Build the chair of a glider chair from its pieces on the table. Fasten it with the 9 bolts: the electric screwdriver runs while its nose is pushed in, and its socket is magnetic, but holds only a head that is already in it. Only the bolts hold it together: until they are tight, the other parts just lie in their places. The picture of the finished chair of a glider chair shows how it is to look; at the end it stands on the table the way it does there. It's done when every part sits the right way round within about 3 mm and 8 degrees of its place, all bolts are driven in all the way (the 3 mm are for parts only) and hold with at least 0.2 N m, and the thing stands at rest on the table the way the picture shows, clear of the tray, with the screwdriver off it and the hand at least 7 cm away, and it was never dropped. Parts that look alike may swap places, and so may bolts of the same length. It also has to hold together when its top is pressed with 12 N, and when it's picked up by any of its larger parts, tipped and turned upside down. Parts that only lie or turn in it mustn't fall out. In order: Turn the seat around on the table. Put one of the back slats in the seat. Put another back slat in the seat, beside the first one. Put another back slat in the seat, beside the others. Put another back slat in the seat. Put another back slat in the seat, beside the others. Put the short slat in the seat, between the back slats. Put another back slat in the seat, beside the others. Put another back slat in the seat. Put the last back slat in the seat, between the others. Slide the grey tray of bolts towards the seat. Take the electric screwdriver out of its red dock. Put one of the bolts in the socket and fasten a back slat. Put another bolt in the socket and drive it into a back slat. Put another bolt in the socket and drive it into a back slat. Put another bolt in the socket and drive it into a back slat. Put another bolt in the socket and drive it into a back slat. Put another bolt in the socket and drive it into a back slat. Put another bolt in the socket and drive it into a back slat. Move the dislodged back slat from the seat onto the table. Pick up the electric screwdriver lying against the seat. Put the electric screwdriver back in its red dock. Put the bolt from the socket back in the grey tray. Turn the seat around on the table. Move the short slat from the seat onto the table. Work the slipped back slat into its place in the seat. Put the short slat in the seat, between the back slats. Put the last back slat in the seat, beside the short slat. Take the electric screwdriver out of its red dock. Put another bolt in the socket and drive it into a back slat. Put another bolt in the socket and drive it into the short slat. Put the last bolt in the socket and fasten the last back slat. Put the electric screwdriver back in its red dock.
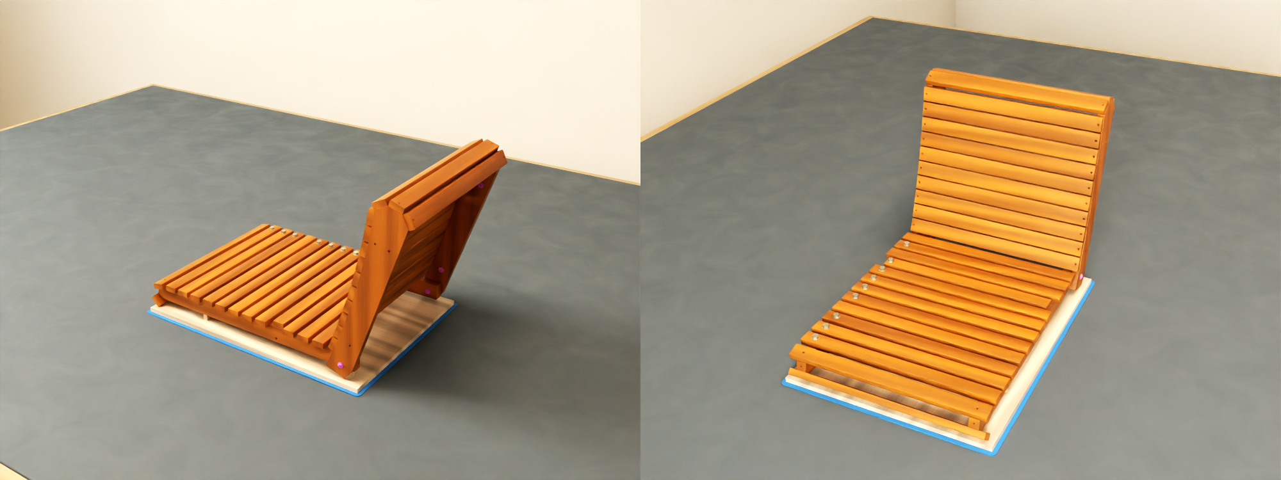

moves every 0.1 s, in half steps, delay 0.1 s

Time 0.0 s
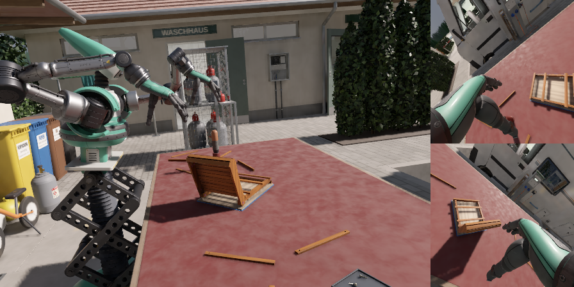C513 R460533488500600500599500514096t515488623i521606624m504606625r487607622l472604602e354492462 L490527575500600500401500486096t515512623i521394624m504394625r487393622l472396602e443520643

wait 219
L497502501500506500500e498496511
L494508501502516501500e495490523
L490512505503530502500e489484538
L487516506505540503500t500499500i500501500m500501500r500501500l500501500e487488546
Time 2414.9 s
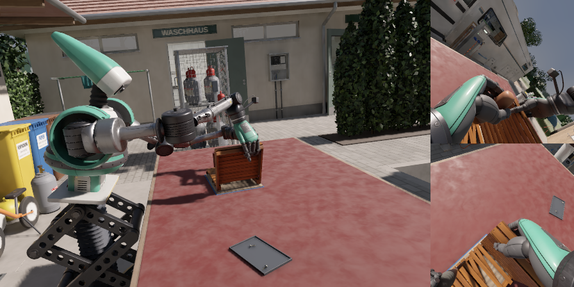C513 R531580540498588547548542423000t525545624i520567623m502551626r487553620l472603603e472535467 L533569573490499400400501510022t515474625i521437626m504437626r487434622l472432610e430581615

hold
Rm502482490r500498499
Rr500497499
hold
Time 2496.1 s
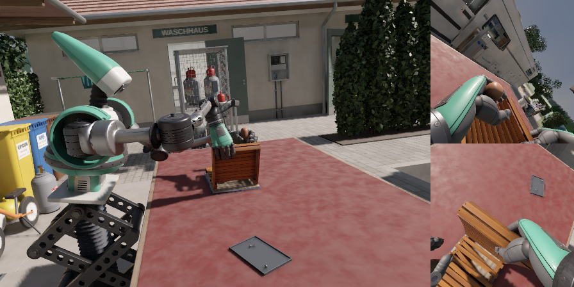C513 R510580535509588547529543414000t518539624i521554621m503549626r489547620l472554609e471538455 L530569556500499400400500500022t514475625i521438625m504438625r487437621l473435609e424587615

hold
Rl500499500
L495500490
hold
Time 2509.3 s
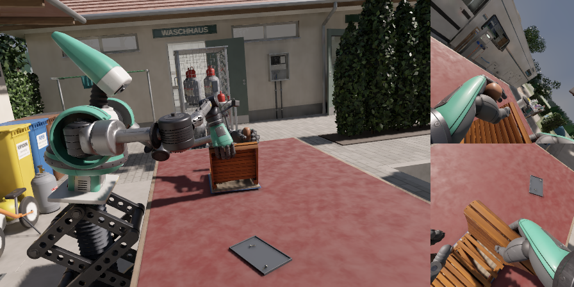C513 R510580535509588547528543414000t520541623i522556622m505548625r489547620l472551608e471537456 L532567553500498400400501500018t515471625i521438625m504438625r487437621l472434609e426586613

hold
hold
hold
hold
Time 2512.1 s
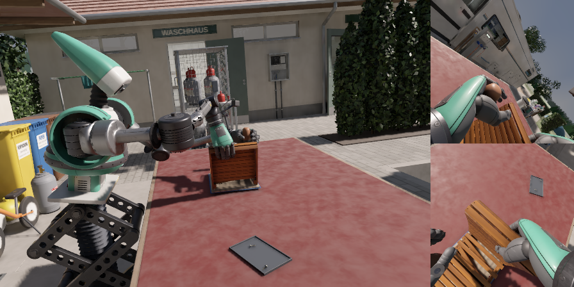C513 R510580535509588547528543414000t519541623i520555621m503548625r488547620l473551609e471537456 L532567553500498400400501500026t514479625i521438625m504438625r487437621l473435609e426586613

hold
hold
Rl499501500
hold
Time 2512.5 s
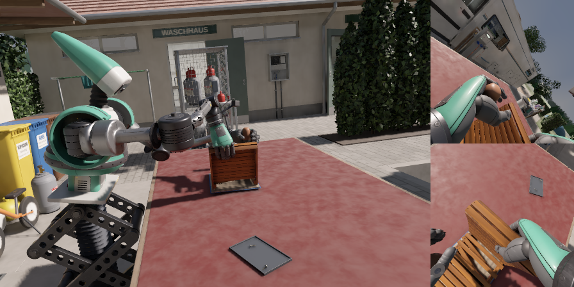C513 R510580535509588547528543414000t519541623i520556621m503548625r488547620l473550608e471537456 L532567553500498400400501500028t514481625i521438625m504438625r487437621l472435609e426586613

hold
Rl501500500
hold
hold
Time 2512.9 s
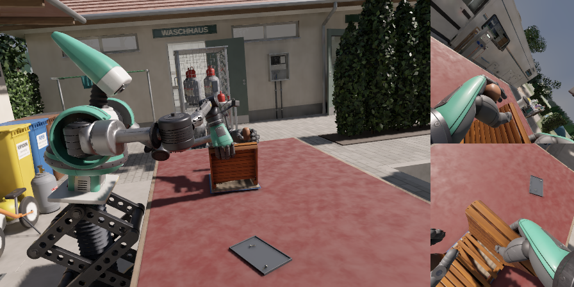C513 R510580535509588546528542414000t519541623i520556621m503548625r488547620l472552609e471537456 L532567553500498400400500500029t514482625i521438625m504438625r487437621l472435609e426586613

hold
Rl499500500
hold
hold
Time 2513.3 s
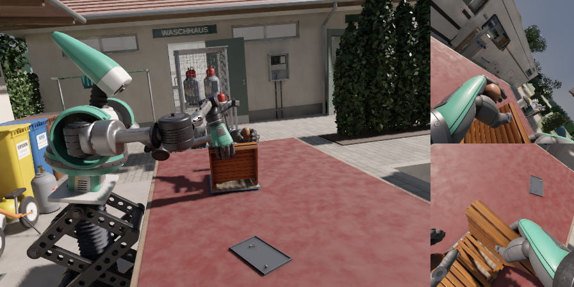C513 R510580535509588546528542414000t519541623i520556621m503548625r488547620l473551609e471537456 L532567553500499400400500500032t513485625i521438625m504438625r487437621l472435609e426586613

hold
Rl501500500
hold
Rl501499500
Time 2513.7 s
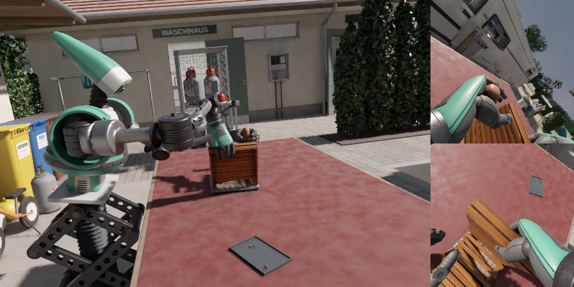C513 R510580535509588546528542414000t519542623i520556621m503548625r488547620l472552609e471537456 L532567553500499400400500500033t513486625i521438625m504438625r487437621l472435609e426586613

hold
Rt502539475
hold
hold
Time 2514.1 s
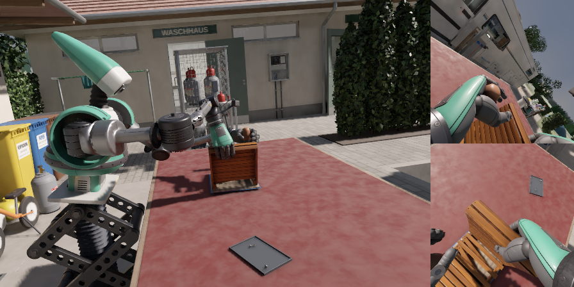C513 R510580535509588546528542414000t520542623i520556621m503548625r488547620l473551609e471537456 L532567553500499400400500500028t514481625i521438625m504438625r487437621l472435609e426586613

Rl499501500 Lt502484499
hold
hold
Rt501540475l501499500
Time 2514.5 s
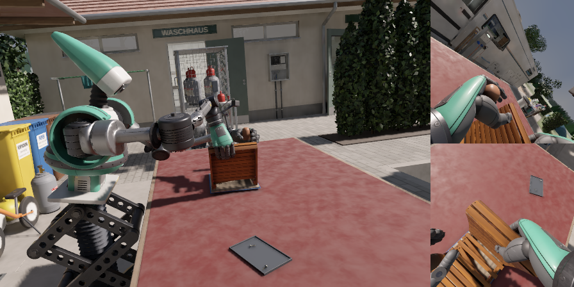C513 R510580535509588546528543414000t520541623i520556621m503548625r488547620l472552609e471537456 L532567553500499400400500500029t514482625i521438625m504438625r487437621l472435609e426586613

Lt501485500
hold
Rl499500500
Rl499500500
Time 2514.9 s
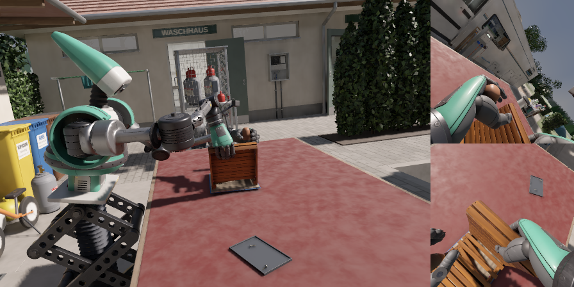C513 R510580535509588546528543414000t519542623i520556622m503548626r488547620l473551609e471537456 L532567553500499400400500500031t514484625i521438625m504438625r487437621l472435609e426586613

Rm502487493
Rl500501500
hold
Rm501488494l501500500
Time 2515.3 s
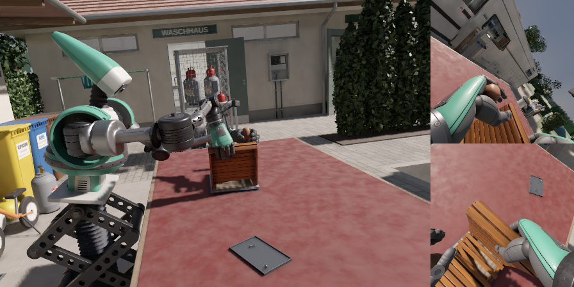C513 R510580535509588547528543414000t519542623i520556621m504548625r489547620l472551609e471537456 L532567553500498400400500500026t515479625i521438625m504438625r487437621l472434609e426586613

hold
Rl501499500
Rt503539476m501486492
hold
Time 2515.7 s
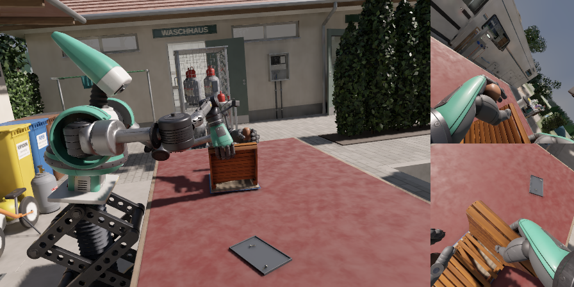C513 R510580535509588547528543414000t519542623i520556622m504548626r489547620l473551609e471538456 L532567553500498400400501500023t515476625i521438625m504438625r487437621l473434609e426586613

Ri500487495
Rl499500500
Rm501488492
Rm502486492
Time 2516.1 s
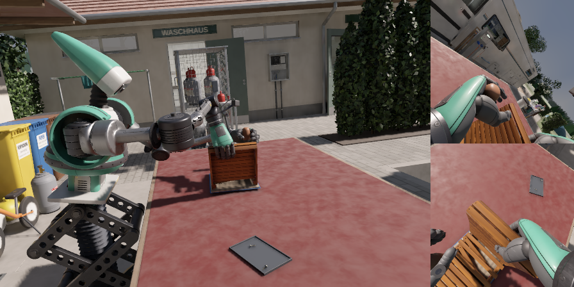C513 R510580535510588547528543414000t520542623i521556621m504548626r489547620l473551609e471537456 L532567553500499400400500500031t513483625i521438625m504438625r487437621l473434609e426586613

hold
Rl501500500
hold
L493498488
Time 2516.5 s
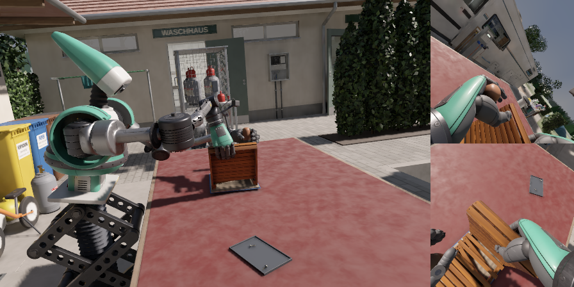C513 R510580535510588547528543414000t520542623i521556621m503548625r488546619l473551609e471537456 L532567553500499400400500500026t515479625i521438625m504438625r487437621l473434609e426586613

L493498486
Rl499500500 L491500485
L490500482
L489500481
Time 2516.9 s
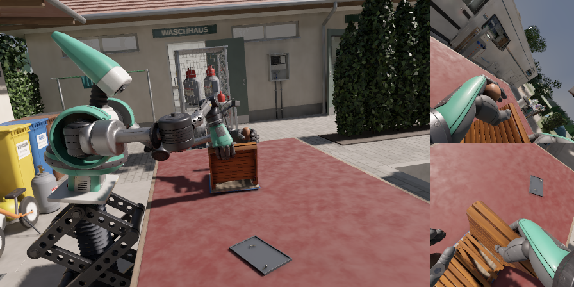C513 R510580535510588547528543414000t520542623i521556621m503548625r488546619l473551609e471537456 L532567552500499400400501500024t515477625i521438625m504438625r487437621l472433609e425586613

L489500481
L490500482
hold
hold
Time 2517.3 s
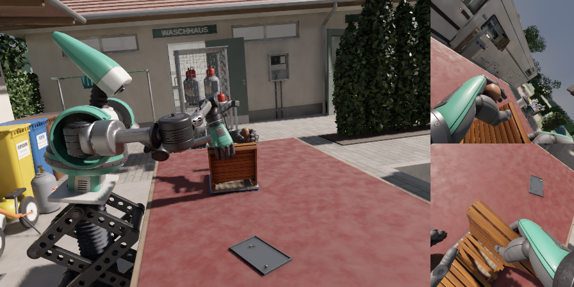C513 R510580535510588547528543414000t520542623i521556621m503548625r488547619l472552609e471538456 L531567552500499400400501500025t514478625i521438625m504438625r487437621l472433609e425586613

L494500484
hold
hold
hold
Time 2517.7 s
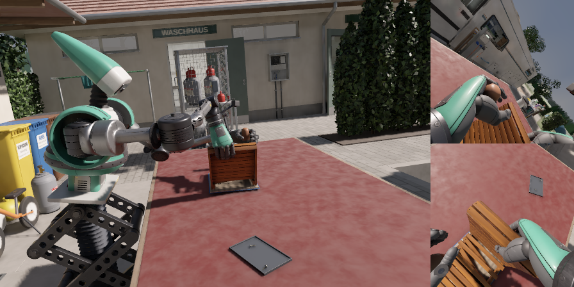C513 R510580535509588547528543414000t520542623i521556621m503548625r488547619l472552609e471538456 L531567552500499400400502500024t514477625i521438625m504438625r487437621l472434609e425587613

hold
hold
hold
hold
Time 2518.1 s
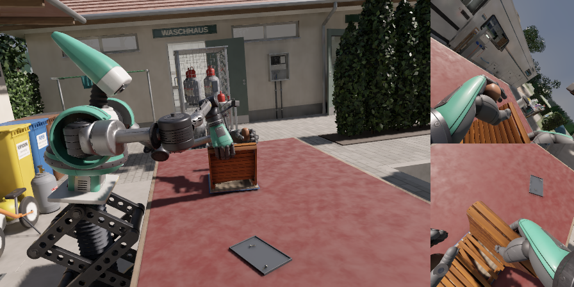C513 R510580535509588547528543414000t520542623i521556621m503548625r488547619l472552609e471538455 L531567552500499400400502500023t515476625i521438625m504438625r487437621l472434609e425587613

Rt502539475
hold
hold
hold
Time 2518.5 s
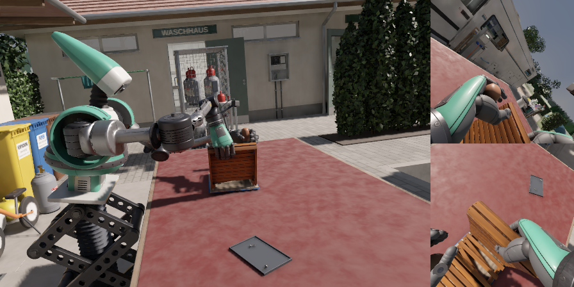C513 R510580535509588547528543414000t519542623i521556621m503548625r488547620l472552609e471538455 L531567552500498400400502500022t515474625i521438625m504438625r487437621l472433609e425587613

hold
Rl501500500
Rt503539476 Lt501487499
L495500482
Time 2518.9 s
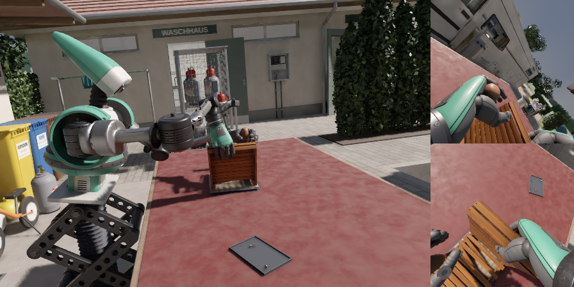C513 R510580535510588547528543414000t519542623i521555621m503548625r488547620l472552609e471537456 L531567552500500400400501500030t513483625i521438625m504438625r487437621l472434609e425586614

Rt502539476l500499500 L492502480t503477500
L490502479
L488502478
Rl500501500 L489502476
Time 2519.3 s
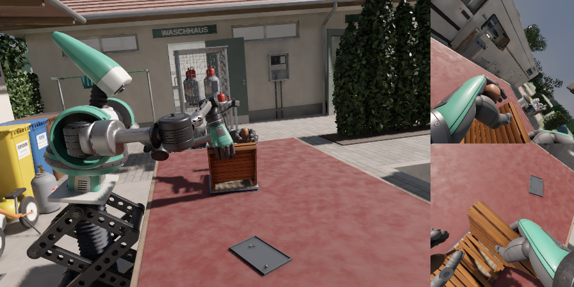C513 R510580535509588547528543414000t519542623i521556621m503548625r488547620l472551609e471538456 L531567551500501400400501500031t513484624i521438625m504438625r487437621l472434609e425586614

L488502475
hold
Rl500499500
hold
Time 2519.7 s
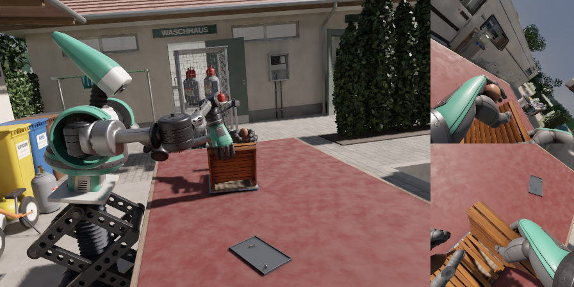C513 R510580535509588547527543414000t519542623i521556621m503548625r488547620l472552609e471538455 L530567551500501400400503500028t514481625i521438625m504438625r487437621l471434609e424587614

hold
hold
Rm502487493l500501500
hold
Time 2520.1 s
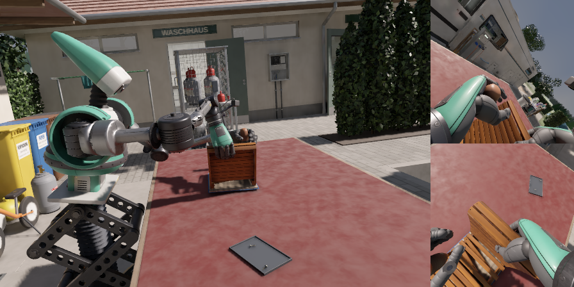C513 R510580535509588547527543414000t519542623i521556621m503548625r488547619l472551609e471537456 L529567550499501400400504501020t515473624i521438625m504438625r487437621l471433609e424587613

hold
Rl501499500 L495502485
hold
hold
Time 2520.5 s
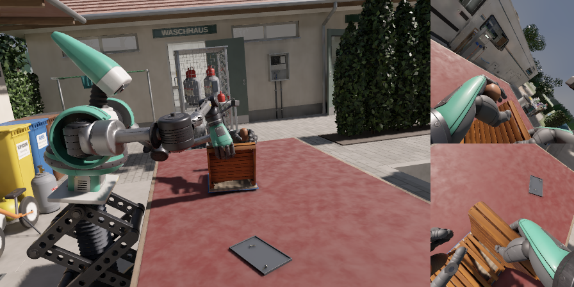C513 R510580535509588547528543414000t520542623i521556621m505548625r489546619l472552609e471537456 L529568550500502400400503500025t515478625i521438625m504438625r487437621l471435609e424587614

hold
L494502487
L493500486
L492500483
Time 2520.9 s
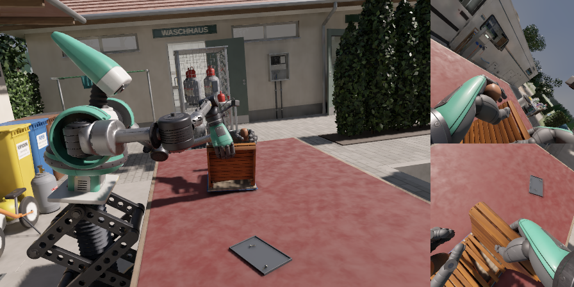C513 R510580535510588547528543414000t520542623i521556621m505547625r489546619l473551609e471537456 L529568549500501400400503500019t515472624i521438625m504438625r487437621l471434609e424587614

L490502482
L489502481
L490502482
L493504486
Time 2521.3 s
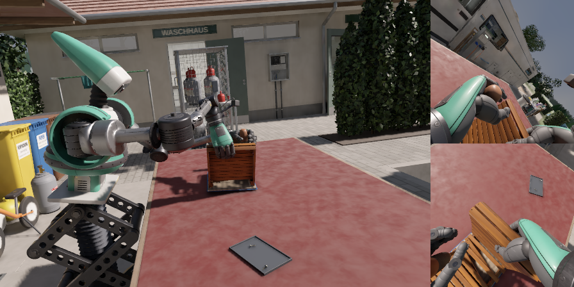C513 R510580535510588547528543414000t520542623i521556621m505547625r489546619l473551609e471537456 L528568548500501400400504500019t514472624i521438625m504438625r487437621l472434609e423587614

L493502486
L494502487
hold
Lt500497500
